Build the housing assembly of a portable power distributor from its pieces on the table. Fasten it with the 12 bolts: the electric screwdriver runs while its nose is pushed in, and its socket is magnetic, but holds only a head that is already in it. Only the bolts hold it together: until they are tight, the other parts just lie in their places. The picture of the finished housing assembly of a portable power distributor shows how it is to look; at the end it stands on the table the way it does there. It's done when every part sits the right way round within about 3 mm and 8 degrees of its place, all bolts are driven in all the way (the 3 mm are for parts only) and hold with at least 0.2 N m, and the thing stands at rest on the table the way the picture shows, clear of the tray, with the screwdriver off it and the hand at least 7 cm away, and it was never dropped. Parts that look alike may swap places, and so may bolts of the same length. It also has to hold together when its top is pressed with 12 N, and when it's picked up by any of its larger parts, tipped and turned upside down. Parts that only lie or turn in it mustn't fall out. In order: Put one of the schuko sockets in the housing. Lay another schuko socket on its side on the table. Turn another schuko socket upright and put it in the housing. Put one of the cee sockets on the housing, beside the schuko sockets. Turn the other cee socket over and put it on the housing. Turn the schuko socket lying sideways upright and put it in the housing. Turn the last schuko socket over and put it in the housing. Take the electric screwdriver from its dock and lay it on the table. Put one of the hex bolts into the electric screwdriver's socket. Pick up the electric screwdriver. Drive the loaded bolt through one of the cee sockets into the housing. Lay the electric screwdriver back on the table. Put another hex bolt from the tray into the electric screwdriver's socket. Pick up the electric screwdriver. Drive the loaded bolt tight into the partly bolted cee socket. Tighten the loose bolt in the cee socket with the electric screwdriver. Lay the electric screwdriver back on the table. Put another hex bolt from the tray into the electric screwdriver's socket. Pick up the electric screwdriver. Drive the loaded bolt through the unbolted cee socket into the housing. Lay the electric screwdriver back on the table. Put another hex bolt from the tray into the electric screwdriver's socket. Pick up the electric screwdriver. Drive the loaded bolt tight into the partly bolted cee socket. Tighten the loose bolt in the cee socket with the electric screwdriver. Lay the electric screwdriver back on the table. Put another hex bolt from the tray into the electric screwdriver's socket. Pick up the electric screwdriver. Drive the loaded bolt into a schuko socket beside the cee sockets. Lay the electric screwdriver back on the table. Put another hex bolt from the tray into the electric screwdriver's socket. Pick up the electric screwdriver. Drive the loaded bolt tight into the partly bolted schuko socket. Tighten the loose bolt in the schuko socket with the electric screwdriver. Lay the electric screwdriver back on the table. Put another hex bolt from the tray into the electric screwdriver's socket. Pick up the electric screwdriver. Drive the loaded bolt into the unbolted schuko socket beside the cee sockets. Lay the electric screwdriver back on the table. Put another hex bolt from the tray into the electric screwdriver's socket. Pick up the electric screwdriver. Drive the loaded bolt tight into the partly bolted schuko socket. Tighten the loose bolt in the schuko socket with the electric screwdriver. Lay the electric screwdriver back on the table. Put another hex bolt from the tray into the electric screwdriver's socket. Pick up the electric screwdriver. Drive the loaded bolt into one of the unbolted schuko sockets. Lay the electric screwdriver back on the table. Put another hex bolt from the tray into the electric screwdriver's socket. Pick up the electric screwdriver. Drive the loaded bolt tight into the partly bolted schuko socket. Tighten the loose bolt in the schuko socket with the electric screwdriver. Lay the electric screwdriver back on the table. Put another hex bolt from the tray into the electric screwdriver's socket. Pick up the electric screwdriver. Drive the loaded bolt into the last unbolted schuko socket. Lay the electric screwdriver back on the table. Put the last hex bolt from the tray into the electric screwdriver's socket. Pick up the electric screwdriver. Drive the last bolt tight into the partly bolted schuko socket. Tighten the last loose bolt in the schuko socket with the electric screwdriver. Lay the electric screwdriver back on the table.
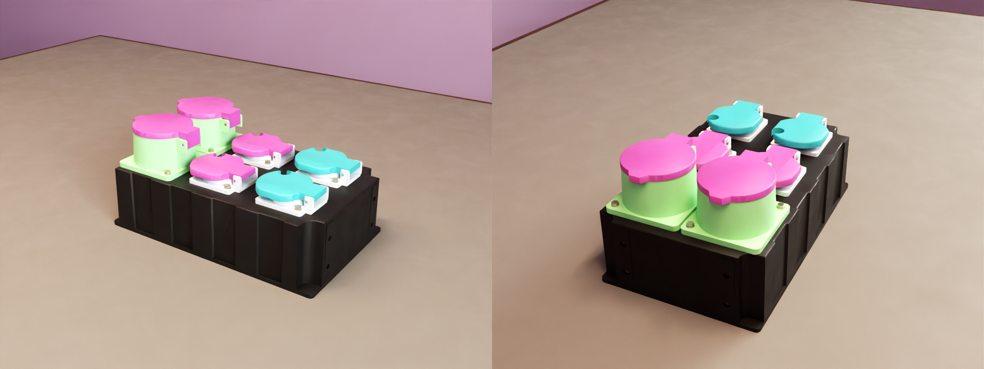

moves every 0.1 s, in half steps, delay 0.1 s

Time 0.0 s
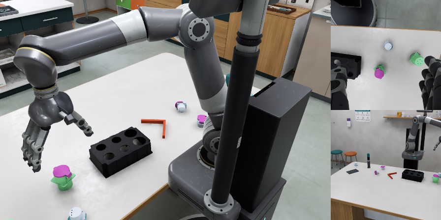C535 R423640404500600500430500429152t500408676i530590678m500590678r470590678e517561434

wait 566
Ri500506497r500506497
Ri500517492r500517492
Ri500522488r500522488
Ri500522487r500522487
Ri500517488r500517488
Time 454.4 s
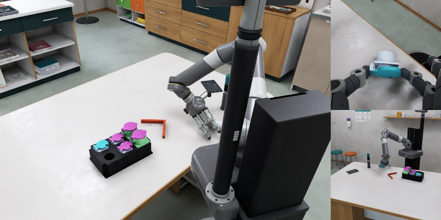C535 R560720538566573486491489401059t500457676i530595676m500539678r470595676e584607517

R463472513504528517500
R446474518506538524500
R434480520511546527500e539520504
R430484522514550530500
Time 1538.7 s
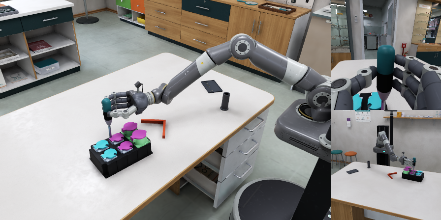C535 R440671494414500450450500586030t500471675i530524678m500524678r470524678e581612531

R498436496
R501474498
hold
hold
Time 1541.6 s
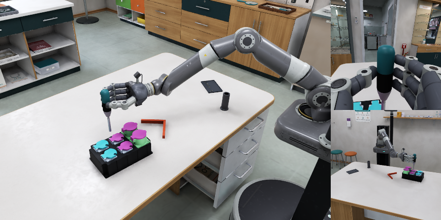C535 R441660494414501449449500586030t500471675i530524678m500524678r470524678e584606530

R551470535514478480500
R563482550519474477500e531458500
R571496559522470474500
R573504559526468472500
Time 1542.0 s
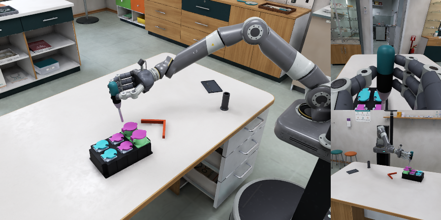C535 R451654501423517439438499578030t500471675i530524678m500524678r470524678e591596531

R575508560529468472500
R576516559529468475500
R577528557531468476500
R574540554529468478500
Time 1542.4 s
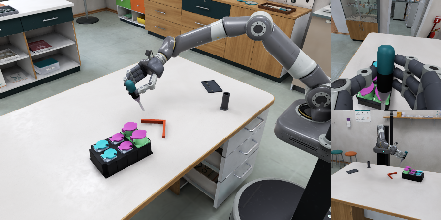C535 R468656514444544430421498562030t500471675i530524678m500524678r470524678e595592533

R570546551528470482500
R565554550528470485500e487514503
R564556545528472485500
R560556540530472486500
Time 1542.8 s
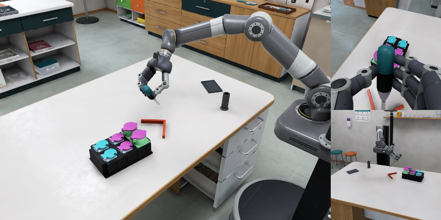C535 R484667525466566432410498543030t500471675i530524678m500524678r470524678e594594534

R559556539529472488500
R560558537529474490500
R563562537530474492500
R563562537529474493500
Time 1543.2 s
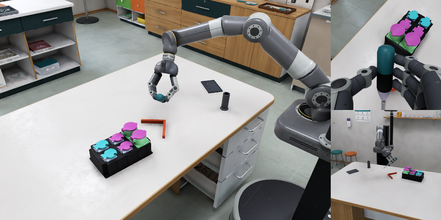C535 R497680534485581444403499525030t500471675i530524678m500524678r470524678e593594533

R559564539531474494500
R561566543532474496500
R565560541531474497500
R566558540531474500500
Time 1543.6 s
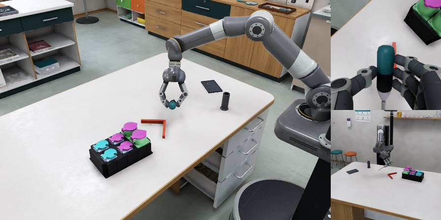C535 R513697545498593465400499503030t500471675i530524678m500524678r470524678e595590530

R565558541531474500500
R564558538531476500500
R561558536529476503500
R554554529526480503500e506488477
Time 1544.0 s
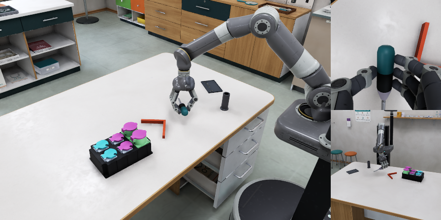C535 R525709553501599484401499486030t500471675i530524678m500524678r470524678e598586527

R540550523520484504500
R524538512513490503500
R512526507507496501500
R506516502
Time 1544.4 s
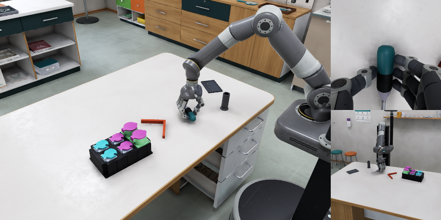C535 R534721558499600498403499474030t500471675i530524678m500524678r470524678e598585524

R503508497m500487496
hold
hold
hold
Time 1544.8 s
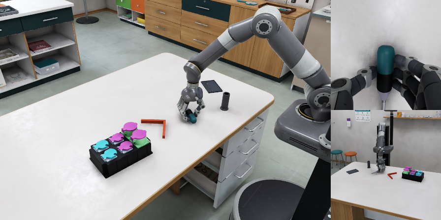C535 R535722558500600499403499474030t500471675i530524678m500524678r470524678e598585524

R500498500
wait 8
R500500500t500521492i500489496m500489496r500489496
Rt500509498i500495499m500495499r500495499
Rt500499500i500501500m500501500r500501500
Rt500498500i500502500m500502500r500502500
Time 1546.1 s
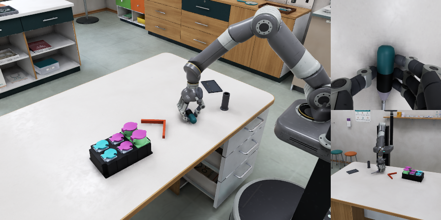C535 R535722558500600499403499474031t500470676i530524678m500524678r470525678e598586524

Rt500498500i500503500m500503500r500503500
Rt500497500i500504500m500504500r500504500
Rt500490500i500511500m500511500r500511500
Rt500490500
Rt500494500
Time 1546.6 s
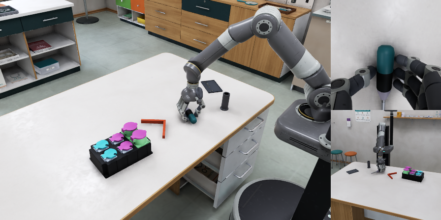C535 R535722558500600499403499474046t500463676i530532678m500533678r470533678e598586524

Rt500499500i500503500
R500498500
R500478500
R500452500
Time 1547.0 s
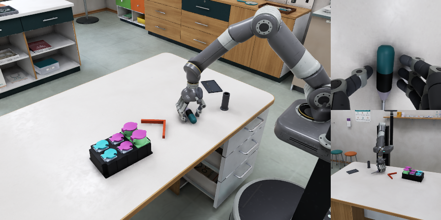C535 R535722558500600499403500474054t500460676i530537678m500537678r470537678e598585524

R500438500
R498440499
R498460499
R500484500
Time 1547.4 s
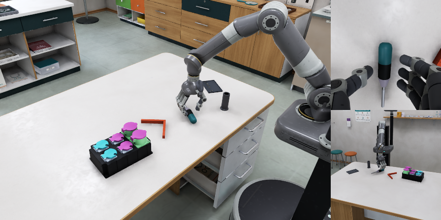C535 R534711558499600499403499474054t500460676i530537678m500537678r470537678e603580522

hold
hold
hold
hold
hold
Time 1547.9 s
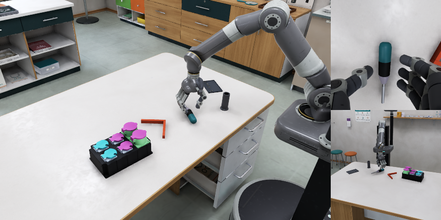C535 R534709558500600499403499474054t500460676i530537678m500537678r470537678e604579522

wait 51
Rt500498501i500504501m500502501r500504501
Rt500486504i500524503m500514503r500524503
Rt500467505i500548501m500531504r500548501
Rt500456501i500564489m500545500r500564489
Rt500461497i500555482r500555482
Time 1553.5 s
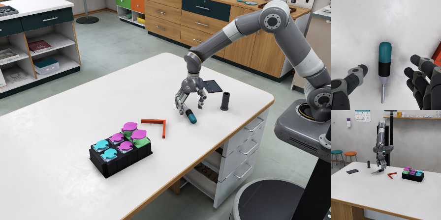C535 R534709558500600499403499474111t500433681i530583680m500567683r470583680e604579522

Rt500477496i500534483m500523496r500534483
Rt500487496i500516489m500510497r500516489
Rt500493497i500512491r500512491
Rt500496498m500502499
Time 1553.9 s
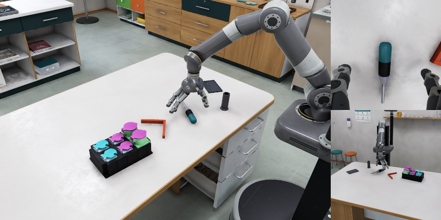C535 R534709558500600499403499474152t500409677i530619662m500590678r470619661e604579522

Ri500506495r500506495
hold
Rr500501499
hold
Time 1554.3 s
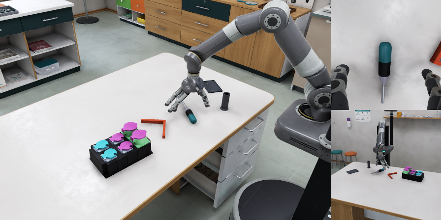C535 R534709558500600499403499474152t500408676i530624657m500590678r470625657e604579522

R502500501500502500500t500507500m500493500
R505500507500510500500t500512500m500488500
R508500515500522500500t500511500m500489500
R511502525500534500500t500509499m500489499
R514504533500548500500t500507499m500489499
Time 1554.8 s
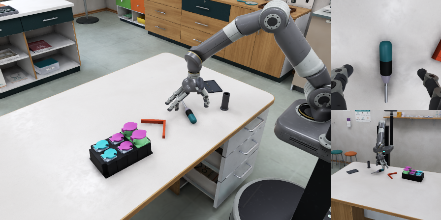C535 R535709560500600499402499482137t500418677i530625657m500579679r470625657e604579522

R519504542499560502500t500507500m500489500e493504496
R521504546499568502500t500507500m500488500
R523504548500570500500t500507500m500487500
R521504546500570500500t500508499m500488500
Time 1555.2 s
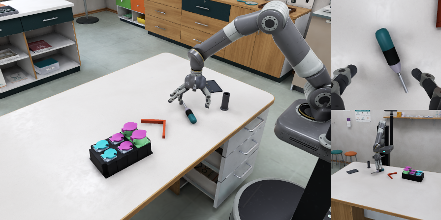C535 R539710568499600499403499526116t500426676i530625657m500565678r470625657e602581521

R518504547500570500500t500508499m500488500
R517504548502570501500t500508500m500488498
R517504551502568501500t500509500m500488493
R519506549500568503500t500510500m500488487
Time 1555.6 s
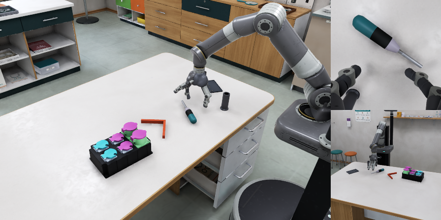C535 R543711579498600500431499573092t500435676i530625657m500550677r470625657e600583522

R520506548500570503500t500510500m500487485
R523506548502570501500t500510500m500489489
R522508545502570501500t500509498m500490495
R521508546502570501500t500512491m500491499
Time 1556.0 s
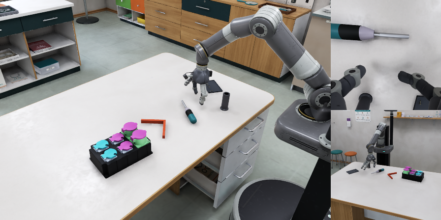C535 R548712591497600501485498599061t500447676i530625657m500532661r470625657e596587524

R521504546500568500500t500512487m500488500e476526498
R521502546500568500500t500512485m500488500
R522506545503570500500t500511489m500489499
R523508548503570500500t500508494m500494499
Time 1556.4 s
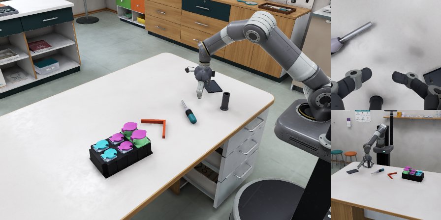C535 R552713600498600502532499595036t500461664i530625657m500520661r470625657e592592524

R520506548503570500500t500506498m500497500
R521504549503570500500t500505500
R520504548502568501500t500506501
R520506548500570500500t500513501
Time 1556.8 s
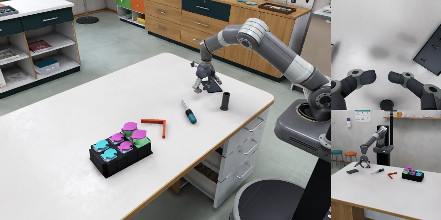C535 R558714612501600504581497559020t500471657i530625657m500514660r470625657e586601527

R520504551501570498500t500503499i500499501m500497498r500499501
R520504551503570500500t500506497i500495504m500490495r500495504
R520506548503570500500t500509494i500493506m500482489r500493506
R523508548501570498500t500513493i500492506m500480487r500493506
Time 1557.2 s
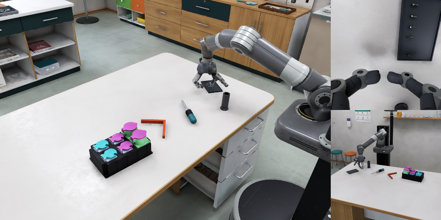C535 R561715622503600504599497515010t500478657i530623658m500511658r470624658e583608531

R520508545500568500500t500511495i500492506m500489493r500492506
R521506546500568500500t500502504i500506495m500512507r500506495
R523506548501568498500i500508494e495550535
R520510545501562498500i500508494
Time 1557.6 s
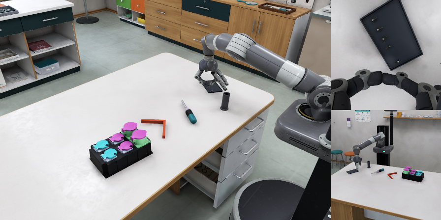C535 R566717632505600501593496462000t500484655i530616663m500503655r470617664e581618538

R515514538502552501500t500500501i500503497
R511516530502538501500i500501499
R507518516500522500500
R502516507500510500500
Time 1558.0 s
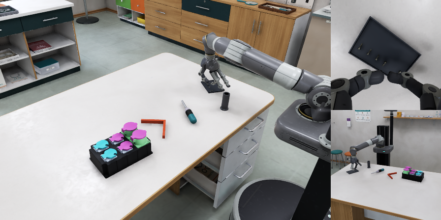C535 R570720640506600500570495429006t500484658i530624657m500513660r470625657e581627546

R500512503
R500508500
R500504500500500500500
R500500500
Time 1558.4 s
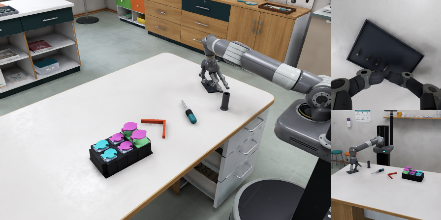C535 R570723641506600499567495426006t500484658i530625657m500513660r470625657e581630547

hold
hold
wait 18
R500504500
R502510501502502501500
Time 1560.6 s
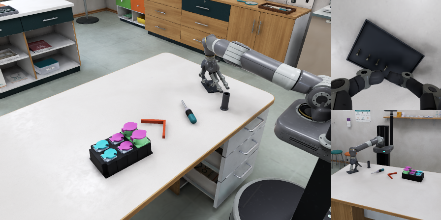C535 R570723641506600499567495425006t500484658i530625657m500513660r470625657e581630547

R503518500
R504522498
R501518498
R501512498
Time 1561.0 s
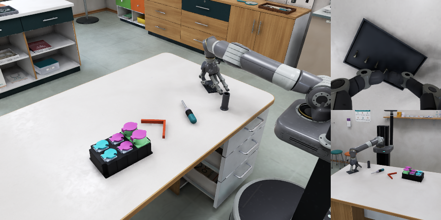C535 R570726641506600500566496425006t500484658i530625657m500513660r470625657e580631547

R501508498
R500506500
R500504500
hold
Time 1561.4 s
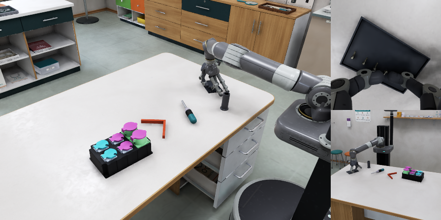C535 R570728641506600500566496425005t500485658i530625657m500513660r470625657e580632547

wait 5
Rt500499501
Rt500504500m500495500
Rt500505500
Rm500495500
Rt500504500m500497500
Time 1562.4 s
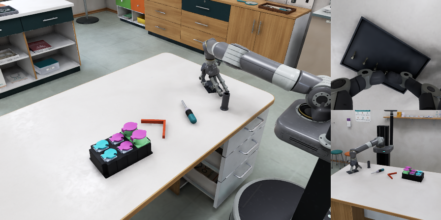C535 R570728641506600500566496425000t500487657i530625657m500510660r470625657e580632547

Rt500501499i500499501m500495497r500499500
Rt500506496i500493506m500488493r500496503
Rt500510494m500482489r500493506
Ri500492506r500492506
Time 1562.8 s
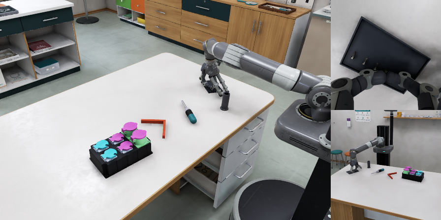C535 R570728641506600500566496425000t500489657i530623658m500507659r470623659e580632547

Rt500507496i500492506m500488493r500492506
R502498501t500504497i500492506m500492495r500492506
R503494500t500502499i500492505m500495497r500492505
R503486500t500501499i500496502m500497498r500496503
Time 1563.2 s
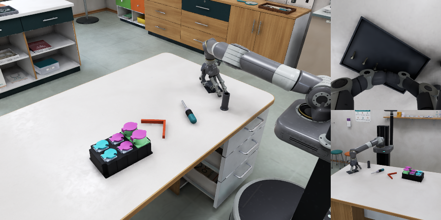C535 R570728641506600500566496425000t500489657i530612667m500507659r470612667e580632547

R500484500i500501499r500501499
R500490500i500505497r500504497
Ri500505497r500504497
Rr500504498
